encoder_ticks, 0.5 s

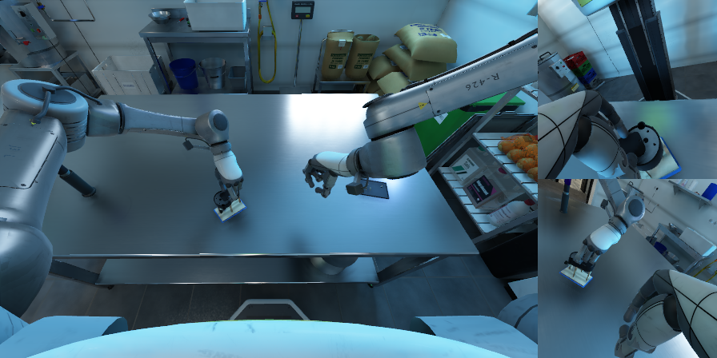R joints 110 66 -119 135 -136 30 -96, 449 -128 202, -4 10 -99, 79 61 3, 0, tips 18 39 122, 19 62 124, 6 47 80, -11 43 72. L joints 79 45 -105 79 -46 74 71, 503 142 87, -13 14 -98, 79 61 -2, 14, tips 16 -30 122, 18 -72 124, 7 -48 71, -11 -45 63. Torso joints 724. Base. Head 0 52. Camera 131 0 655, 61 0 -79, 0 -100 0
3300,2796,691,3579,497,2391,957,0,18,39,122,19,62,124,6,47,80,-11,43,72,2942,2556,856,2944,1529,2885,2860,14,16,-30,122,18,-72,124,7,-48,71,-11,-45,63,724,0,0,2048,2048,2640

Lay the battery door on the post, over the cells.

3300,2796,691,3580,497,2391,957,0,18,40,122,19,62,124,6,47,80,-11,43,72,2942,2556,856,2944,1529,2884,2860,20,16,-25,122,18,-75,124,7,-47,79,-11,-44,71,724,0,0,2048,2048,2640
